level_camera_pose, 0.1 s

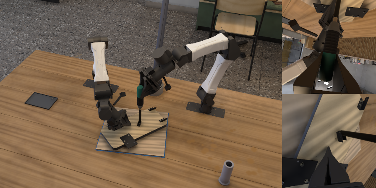R -43 1109 1100, 60 79 -13, 76 -61 -20, 0. L 12 937 1113, -79 53 -31, 37 1 -93, 30. Camera 1150, 1 64 77, 100 -1 0
R489777525560579487576439480000 L503734528421553469537501407030

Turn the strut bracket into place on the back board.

L503734528421553469536501407020
